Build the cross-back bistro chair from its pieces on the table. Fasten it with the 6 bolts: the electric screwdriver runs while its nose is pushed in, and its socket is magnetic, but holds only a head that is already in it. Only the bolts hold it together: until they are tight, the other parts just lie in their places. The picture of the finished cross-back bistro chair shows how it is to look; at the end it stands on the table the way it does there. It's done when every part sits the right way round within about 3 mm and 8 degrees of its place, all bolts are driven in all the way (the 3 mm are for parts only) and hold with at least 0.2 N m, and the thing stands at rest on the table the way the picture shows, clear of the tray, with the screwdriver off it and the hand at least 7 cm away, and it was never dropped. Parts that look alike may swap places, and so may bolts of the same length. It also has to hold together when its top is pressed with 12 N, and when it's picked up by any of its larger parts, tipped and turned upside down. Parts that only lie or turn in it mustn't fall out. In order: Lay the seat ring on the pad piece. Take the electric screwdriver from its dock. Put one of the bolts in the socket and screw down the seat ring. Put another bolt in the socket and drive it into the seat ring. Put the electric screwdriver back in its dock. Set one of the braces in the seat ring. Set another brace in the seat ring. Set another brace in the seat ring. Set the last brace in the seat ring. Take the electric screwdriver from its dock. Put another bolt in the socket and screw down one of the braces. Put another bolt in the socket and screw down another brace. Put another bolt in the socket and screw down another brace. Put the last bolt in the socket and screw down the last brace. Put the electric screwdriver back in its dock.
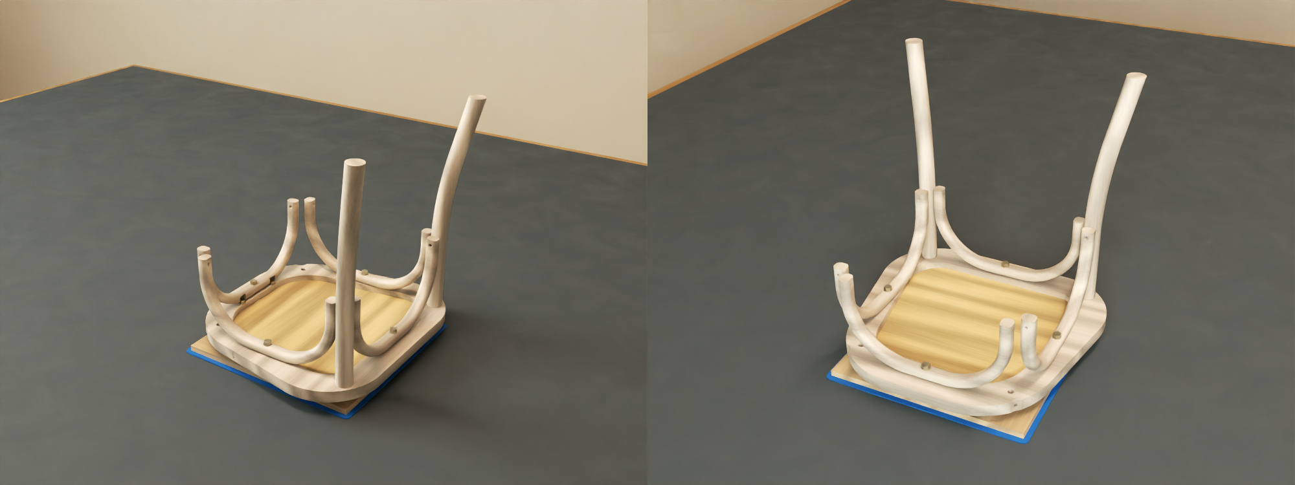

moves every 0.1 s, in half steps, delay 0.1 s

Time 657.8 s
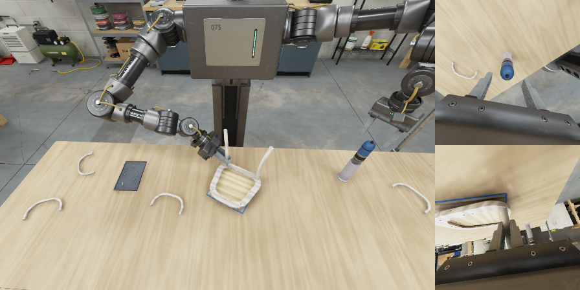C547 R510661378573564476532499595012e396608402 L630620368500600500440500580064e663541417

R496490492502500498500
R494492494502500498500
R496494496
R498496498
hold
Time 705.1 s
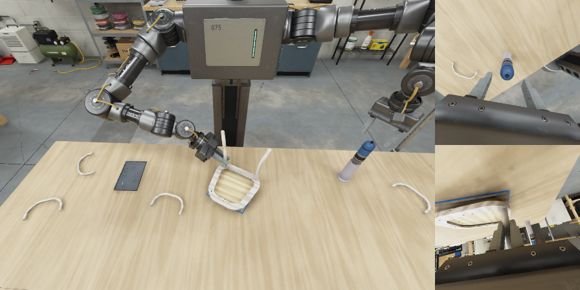C547 R508661376576561478532495595012e394608403 L630620368500600500440500580064e663542417

R506504510
R506502510
R506500510
R506500508
R506502508
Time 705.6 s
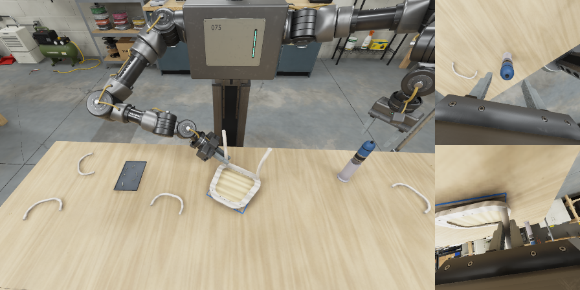C547 R510661379576561477532495595012e395609404 L630620368500600500440500580064e663542417

R504502506498500500500
R504504508498498500500
R502504506496498502500
R502508506
R502510506496498500500
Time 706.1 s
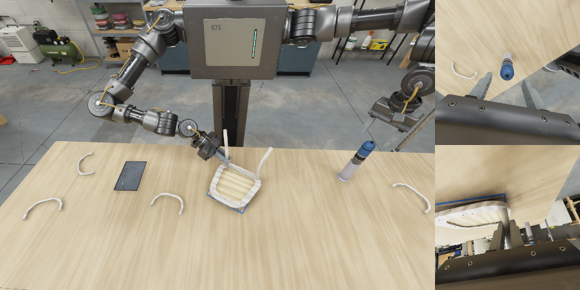C547 R510662379575561476532498595012e395610404 L630620368500600500440500580064e663542417

R500510504498500500500
R500510502
R500510500502500500500e502496496
R498510500
hold
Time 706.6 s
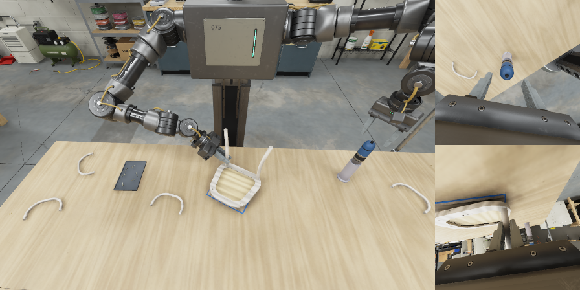C547 R510662379575561474532501595012e395610404 L630620368500600500440500580064e663541417

hold
hold
hold
hold
hold
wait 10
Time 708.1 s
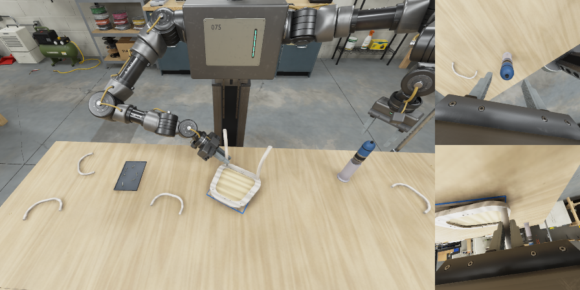C547 R510663379576560474531501595012e395611405 L629620368500600500440500580064e663542417

hold
hold
hold
hold
hold
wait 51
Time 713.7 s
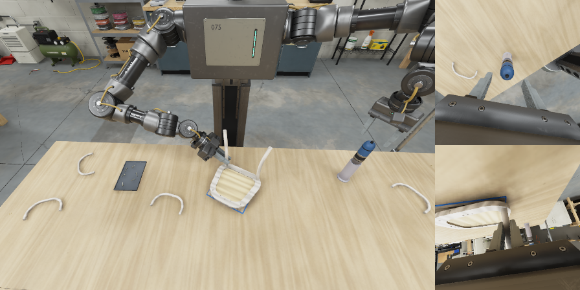C547 R510663379575561475532500595012e395610404 L630620368500600500440500580064e663542417

hold
R500500500500500500500
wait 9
R500496500
R498492500
R498488498
R496486496
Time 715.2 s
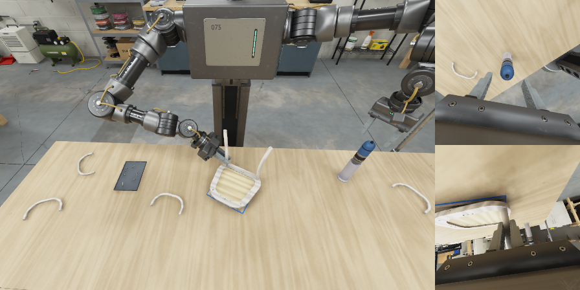C547 R510662379575562475532499595012e395610404 L630620368500600500440500580064e663542417

R496486494502500498500
R494486492
R494488490502500498500
R494490490502500498500
R496494494
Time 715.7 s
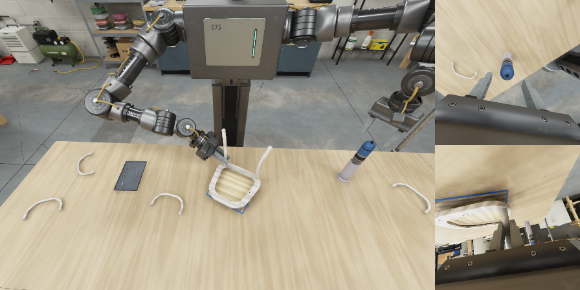C547 R509659377576561477532497595012e394607403 L630620368500600500440500580064e663542417

R496496496
hold
hold
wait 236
R500502500
R500506500502500498500
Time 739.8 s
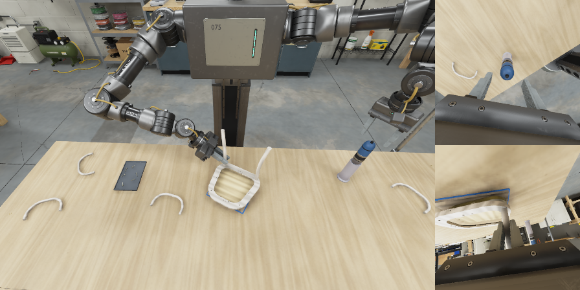C547 R508659376576561477532497595012e394606402 L630620368500600500440500580064e663542417

R500508500504500498500
R500508500
R502508502
R504506506
R506504508
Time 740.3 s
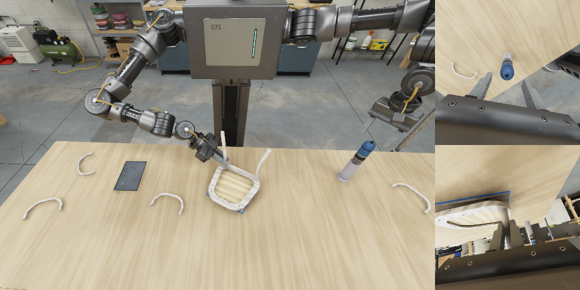C547 R509661376576561478532495595012e394608403 L630620368500600500440500580064e663542417

R506502510
R506500510
R506500508
R504500506
hold
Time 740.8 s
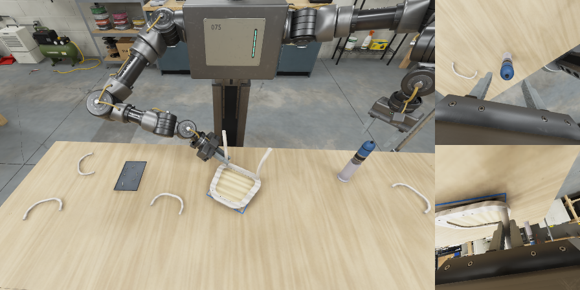C547 R510662378576561478532495595012e395609403 L630620368500600500440500580064e663542417

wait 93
R500500502
R500500504500498500500
R500502504498498500500
R500502504
R500502504498498500500
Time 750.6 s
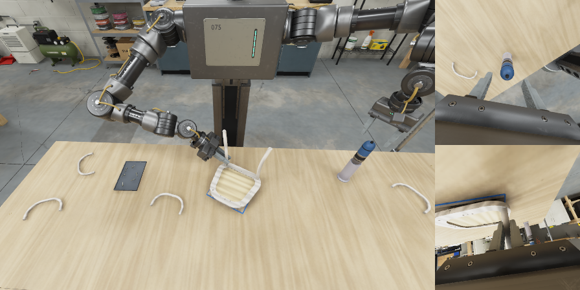C547 R510662379576561477531497595012e395609404 L630620368500600500440500580064e663542417

hold
R500502504498498502500
R500502504
R500502504
R500502504498500500500
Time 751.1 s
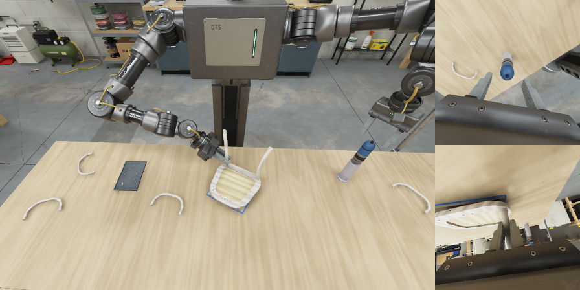C547 R510663379575561477531498595012e395610404 L630620368500600500440500580064e663542417

R500502504
hold
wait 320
L500502500
L498512500
R500500502 L496528500e496498492
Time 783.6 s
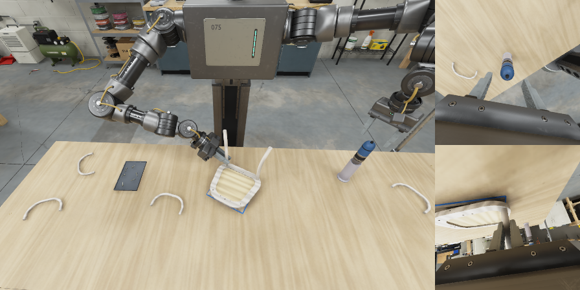C547 R510663379575561476531499595012e395610404 L630621368500600500440500580064e663542417

R500502502500498502500 L498546500
R500502502500498502524 L500560498500500500484e496510490
R500504502 L502568498
R500502500500500500500 L500564496
L498554498
